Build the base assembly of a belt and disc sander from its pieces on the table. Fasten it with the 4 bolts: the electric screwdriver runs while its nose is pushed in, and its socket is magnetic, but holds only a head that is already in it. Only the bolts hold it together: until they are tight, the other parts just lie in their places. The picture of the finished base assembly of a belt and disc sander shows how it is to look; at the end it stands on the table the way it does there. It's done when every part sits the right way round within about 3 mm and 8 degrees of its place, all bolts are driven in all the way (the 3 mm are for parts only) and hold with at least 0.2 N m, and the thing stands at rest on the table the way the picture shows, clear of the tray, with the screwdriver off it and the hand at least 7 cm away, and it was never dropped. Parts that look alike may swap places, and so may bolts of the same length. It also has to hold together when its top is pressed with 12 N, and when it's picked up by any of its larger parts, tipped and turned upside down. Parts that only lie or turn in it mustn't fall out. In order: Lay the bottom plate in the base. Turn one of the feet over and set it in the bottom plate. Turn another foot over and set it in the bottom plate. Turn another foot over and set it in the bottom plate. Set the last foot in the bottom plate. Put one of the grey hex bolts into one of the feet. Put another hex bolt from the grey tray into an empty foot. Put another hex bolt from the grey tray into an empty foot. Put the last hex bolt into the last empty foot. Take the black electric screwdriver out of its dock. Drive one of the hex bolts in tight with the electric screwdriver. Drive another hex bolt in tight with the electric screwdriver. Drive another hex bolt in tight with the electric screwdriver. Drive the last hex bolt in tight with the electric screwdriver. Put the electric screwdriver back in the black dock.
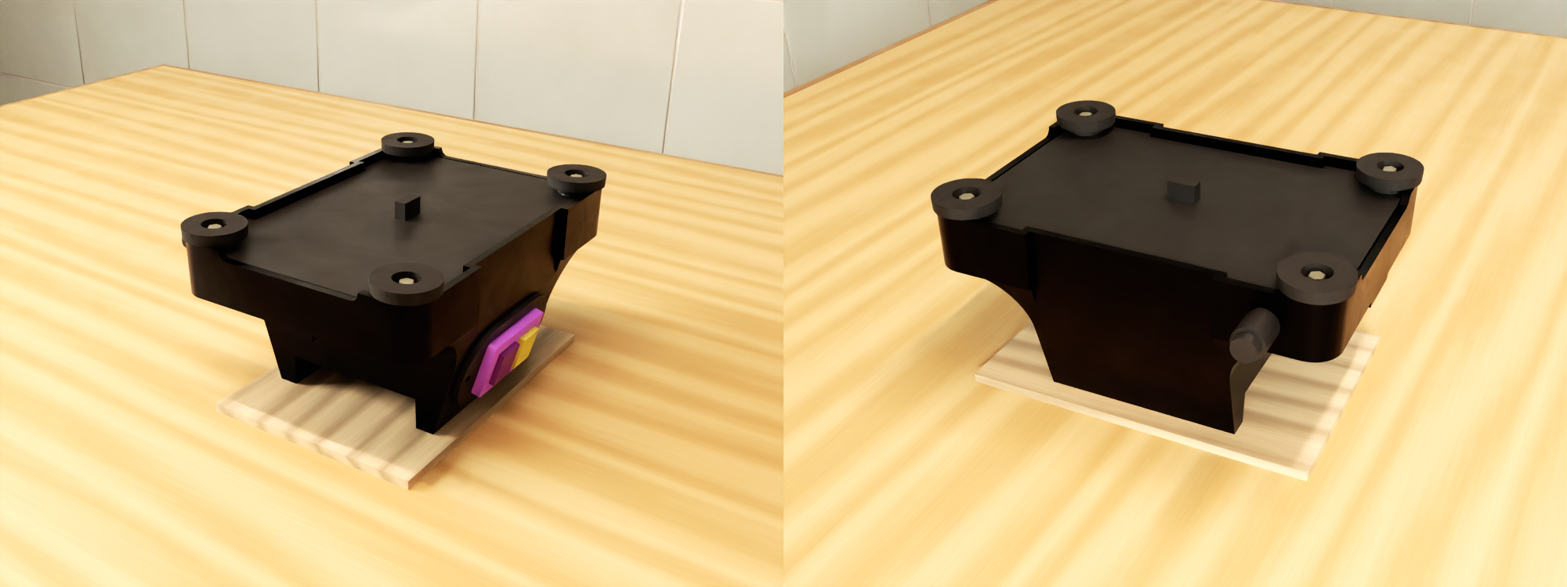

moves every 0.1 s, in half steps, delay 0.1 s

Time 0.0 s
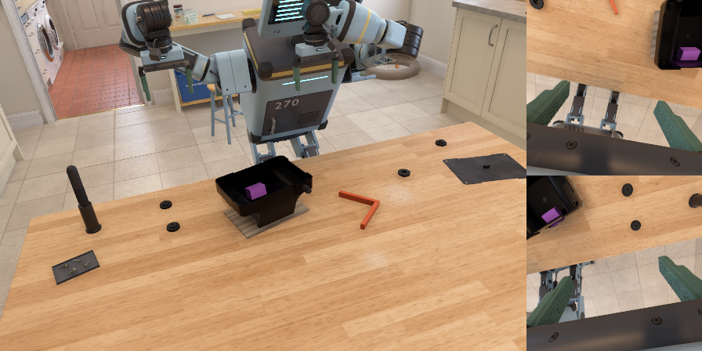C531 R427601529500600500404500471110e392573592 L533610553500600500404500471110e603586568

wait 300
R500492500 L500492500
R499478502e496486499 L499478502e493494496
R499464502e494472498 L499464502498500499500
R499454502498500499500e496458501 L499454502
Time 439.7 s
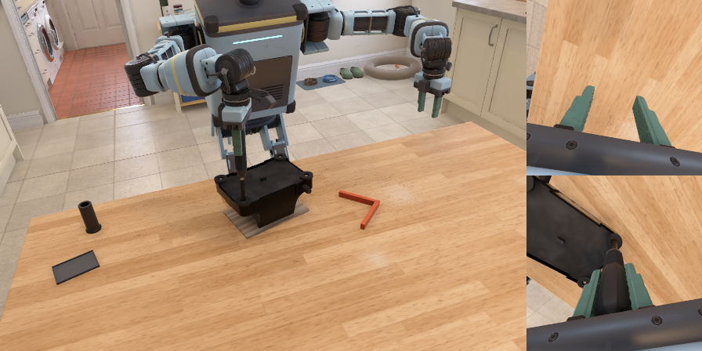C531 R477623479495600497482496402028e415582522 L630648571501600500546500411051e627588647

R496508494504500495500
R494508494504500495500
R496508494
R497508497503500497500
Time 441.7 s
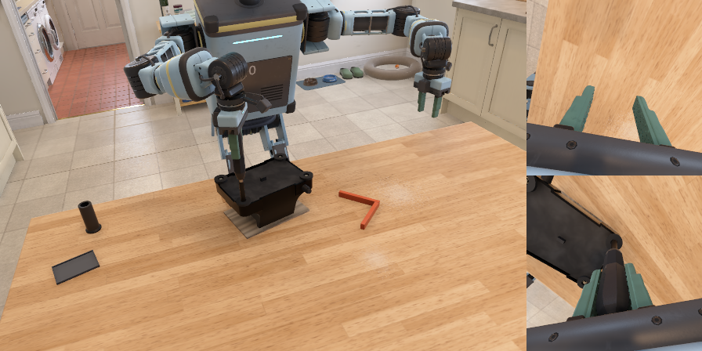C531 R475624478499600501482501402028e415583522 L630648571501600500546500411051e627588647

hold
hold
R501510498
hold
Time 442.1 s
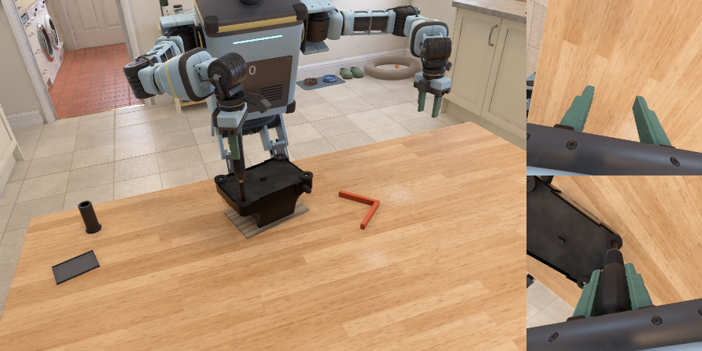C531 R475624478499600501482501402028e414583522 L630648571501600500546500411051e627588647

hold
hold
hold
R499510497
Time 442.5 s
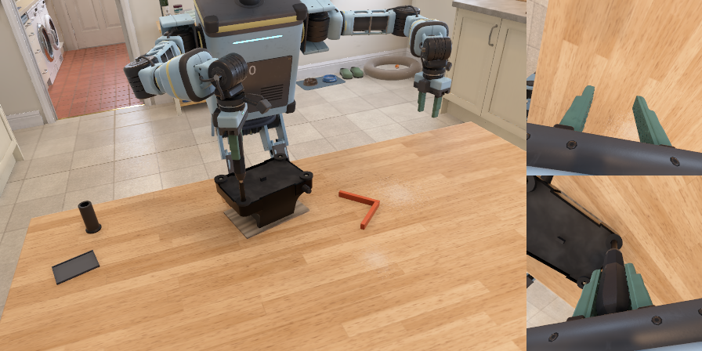C531 R475624478499600501482501402028e415583522 L630648571501600500546500411051e627588647

hold
hold
R500510500
hold
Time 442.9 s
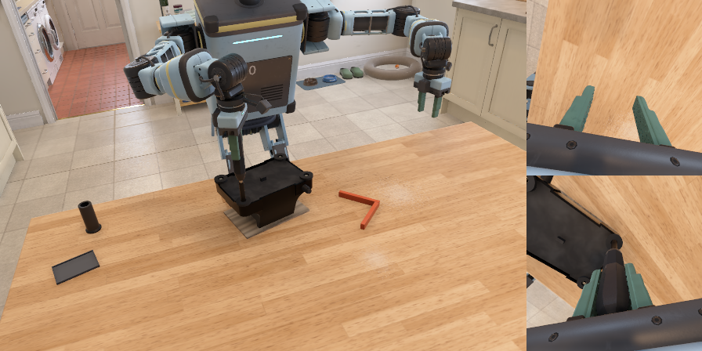C531 R475624478499600501482501402028e415583522 L630648571501600500546500411051e627588647

hold
R499510497
hold
hold
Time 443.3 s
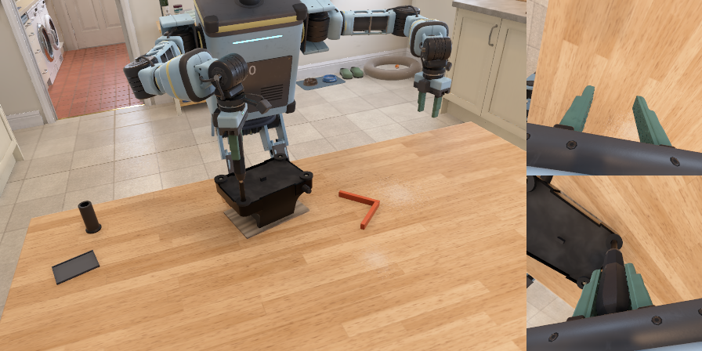C531 R475624478499600501482501402028e415583522 L630648571501600500546500411051e627588647

hold
hold
Re525588502
hold
hold
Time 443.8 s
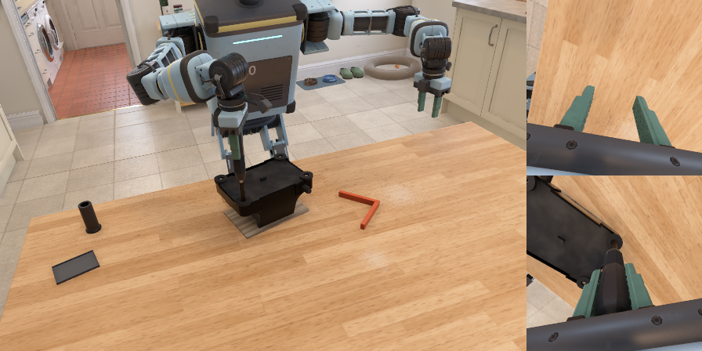C531 R475624478498600501483500401028e416587522 L630648571501600500546500411051e627588647

hold
hold
hold
hold
hold
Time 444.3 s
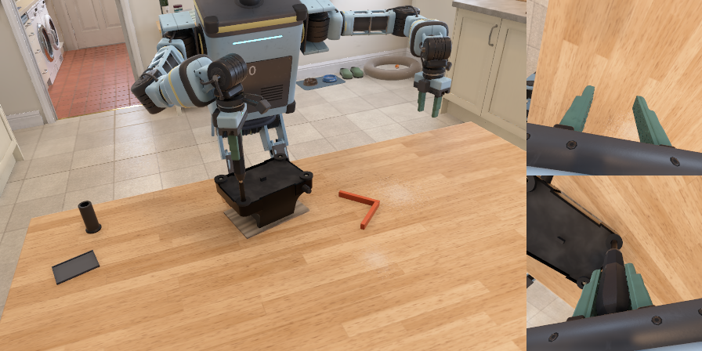C531 R475624478499600501482501402028e418594522 L630648571501600500546500411051e627588647

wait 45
R501500498
R501484498e496478499
R494464500500504500500e485458499
R482442503499512497500e475444500
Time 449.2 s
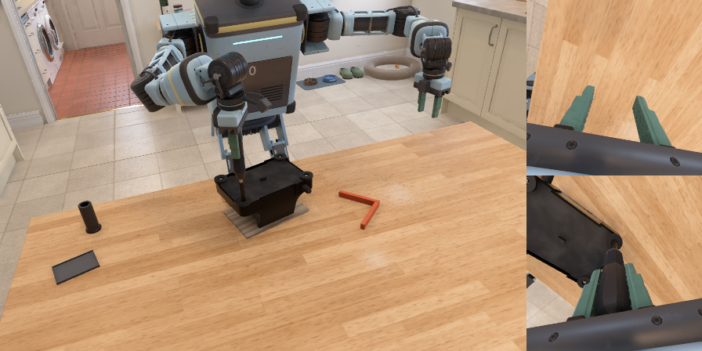C531 R475623478499600502482501402028e418592522 L630648570501600500546500411051e627588647

R454440510498516499500e449442506
R425458517500520500500e419448515
R403476518500522500500e401454524
R398488516500524500500e399460531
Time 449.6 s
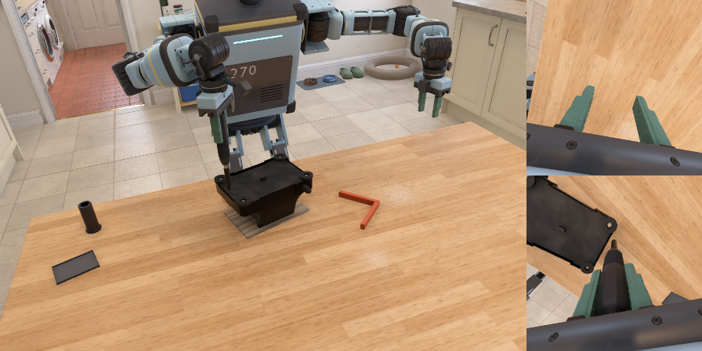C531 R463612480500600501469500405028e407581523 L630648570501600500546500411051e627588647

R399494517500524500500
R401500518502522501500
R402500516500522500500
R399502517500524500500e424502544
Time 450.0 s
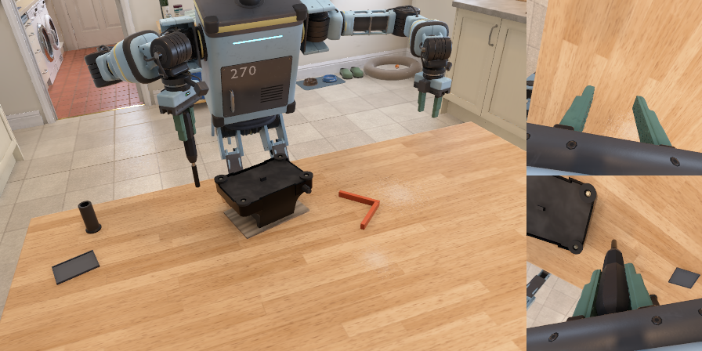C531 R442611484500600500454500411028e387577530 L630648570501600500546500411051e627588647

R399500519500524500500
R401500519500522500500
R401506519502522501500
R401504518500522500500
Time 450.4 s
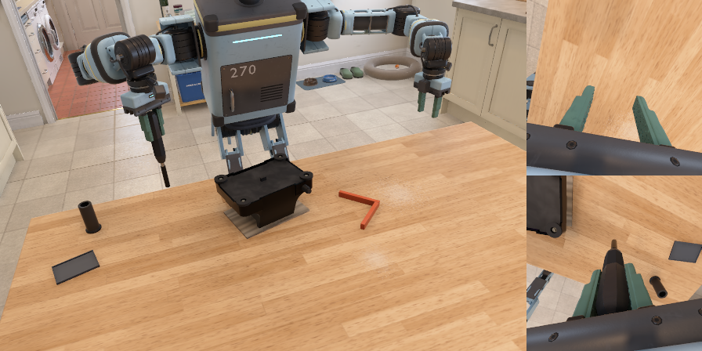C531 R420612487500600500439500421028e371578540 L630648570501600500546500411051e627588647

R401502518500522500500
R399500517500522500500
R399498519500524500500
R399498519500524500500
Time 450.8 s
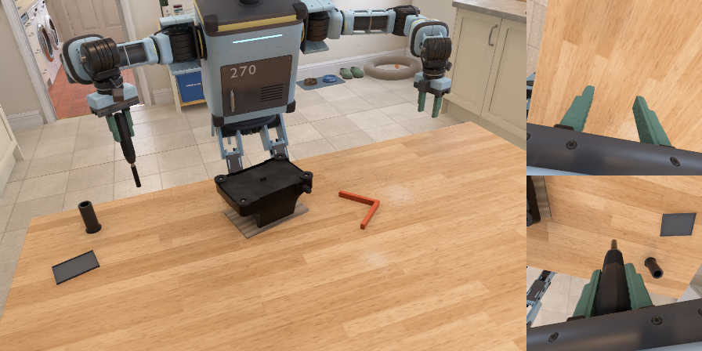C531 R398613491500600500426500432028e359580552 L630648570501600500546500411051e627588647

R399500517499522502500
R401502518499522502500
R403504518500522500500
R401504519500524500500
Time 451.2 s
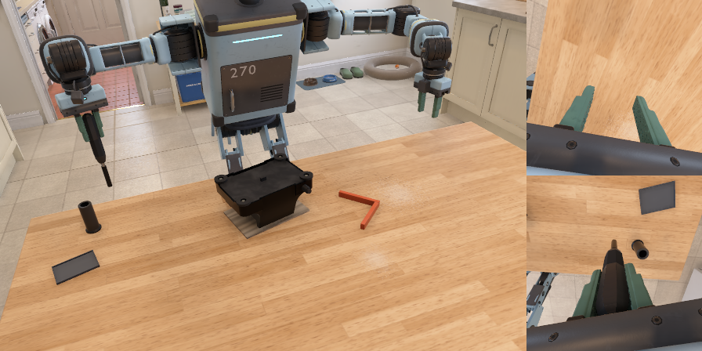C531 R377613495500600500416500446028e351581563 L630648570501600500546500411051e627588647

R405510519500522500500
R411518519500520500500
R432530513500518500500
R461542510500516500500
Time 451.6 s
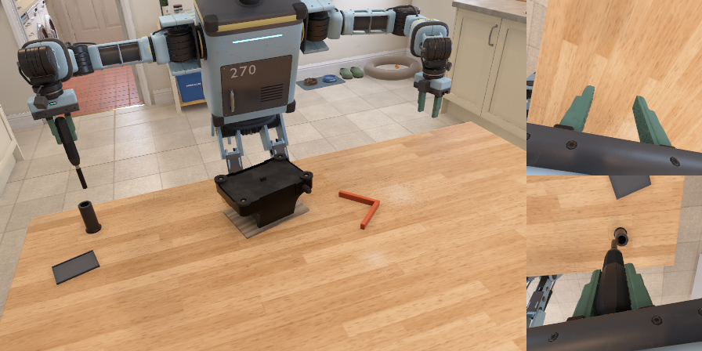C531 R357617499501600500408501460028e346582572 L630648570501600500546500411051e627588647

R484544505499510502500
R496534501499504502500
R500520500500502500500
hold
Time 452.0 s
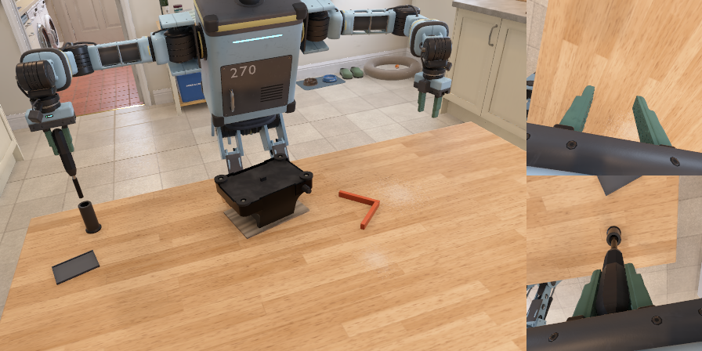C531 R353625500500600500406500466028e345582576 L630648570501600500546500411051e627588647

hold
hold
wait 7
R500502500
R501510498
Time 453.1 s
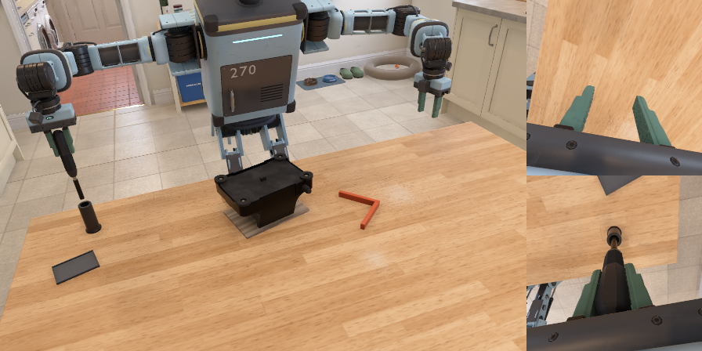C531 R353626500500600500406500466028e345582576 L630648570501600500546500411051e627588647

R498520499
R498530499
R497540501
R501550503
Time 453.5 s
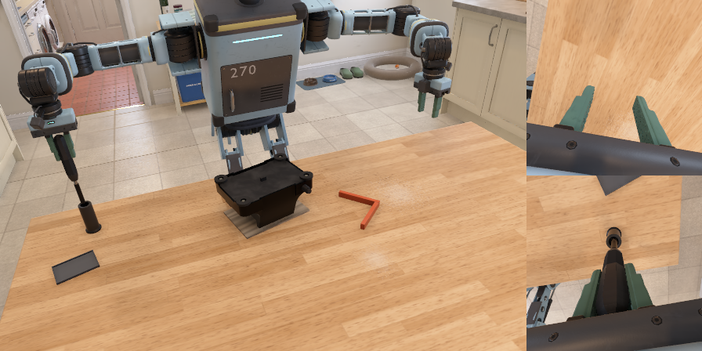C531 R353630499500600500406500466028e345583576 L630648570501600500546500411051e627588647

R502554501
R499554502
R499550502
R501544503
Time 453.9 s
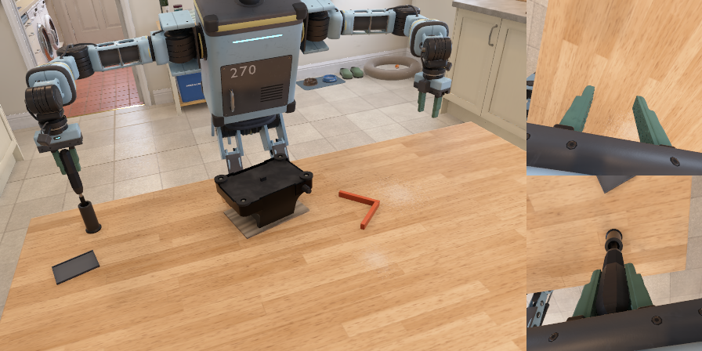C531 R353642499500600500406500466028e345583577 L630648570501600500546500411051e627588647

R502538501
R500530500
R500522500
R502516501
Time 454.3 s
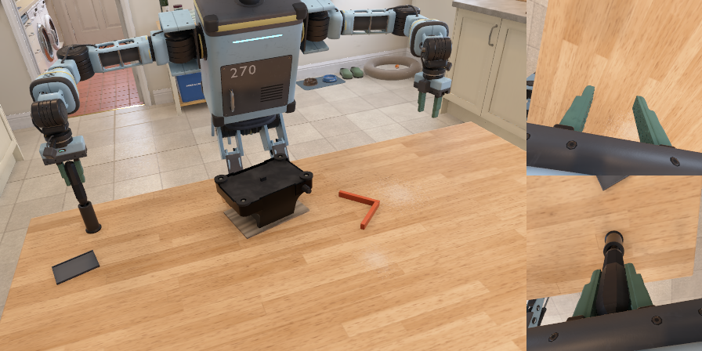C531 R353651500500600500406500467028e345584576 L630648570501600500546500411051e627588647

R502510501
hold
hold
hold
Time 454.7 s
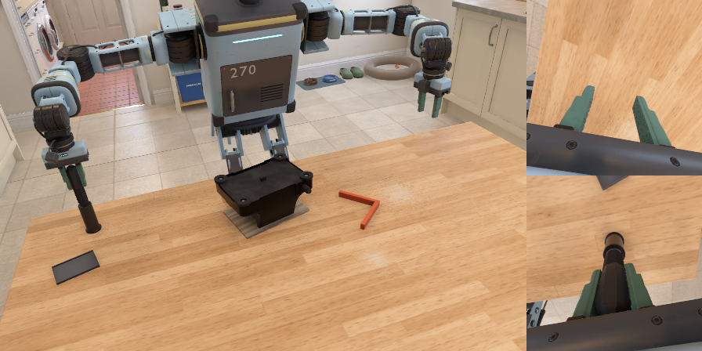C531 R353654500500600499406500466028e345585576 L630648570501600500546500411051e627588647

hold
R500500500500500500528
hold
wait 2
R500498500
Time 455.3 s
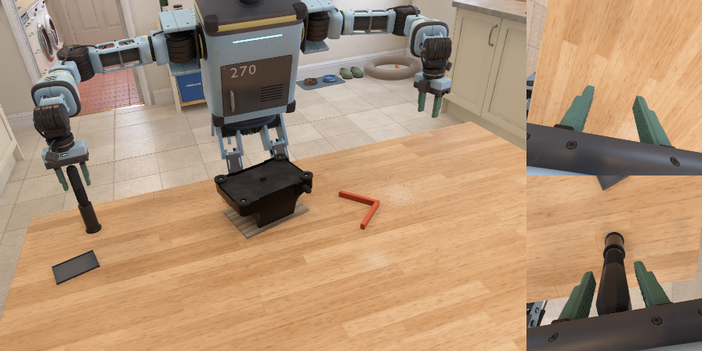C531 R353654500500600499406500466057e345585576 L630648570501600500546500411051e627588647

R499488502
R499474502
R498454499
R499440497
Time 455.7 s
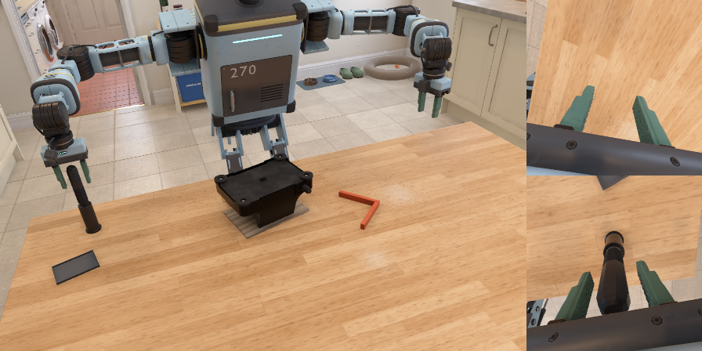C531 R353651500500600499406500467056e345584576 L630648570501600500546500411051e627588647

R500432500
R502430501
R500436500
R501450498
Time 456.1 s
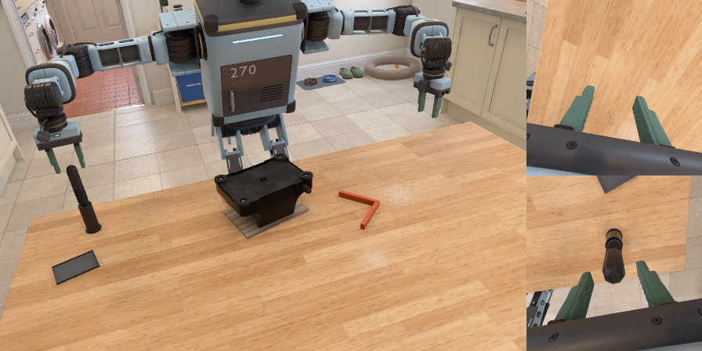C531 R353637500500600499406500466056e344583577 L630648570501600500546500411051e627588647

R501464498
R503476499
R502488501
R500496500
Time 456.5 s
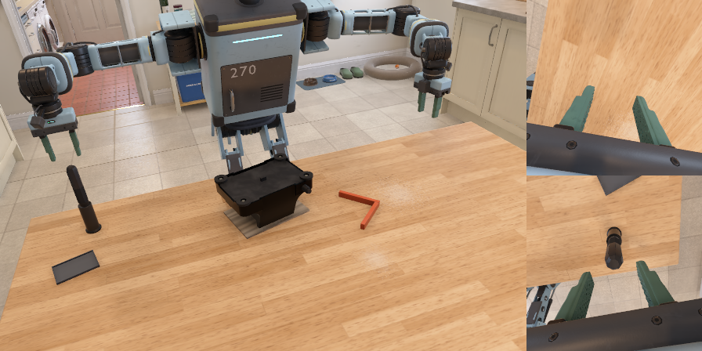C531 R353628500500600499406500466056e345582576 L630648570501600500546500411051e627588647

hold
hold
hold
hold
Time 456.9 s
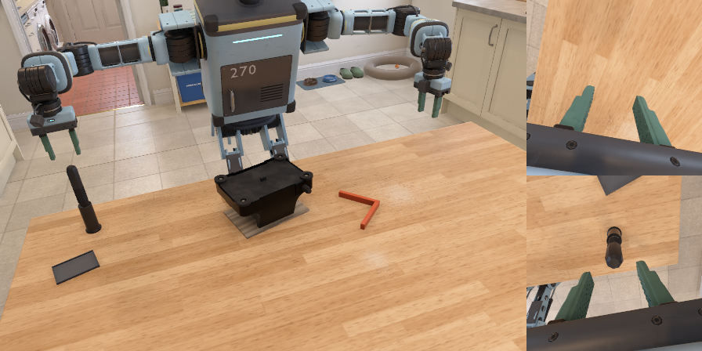C531 R353628500500600499406500466056e345582576 L630648570501600500546500411051e627588647

hold
hold
hold
hold
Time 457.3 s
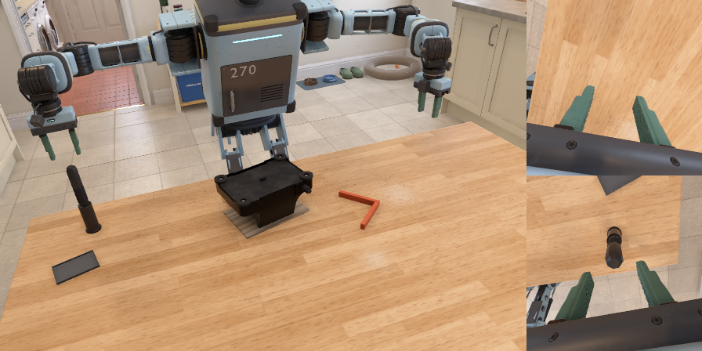C531 R353628500500600499406500466056e345582576 L630648570501600500546500411051e627588647

done
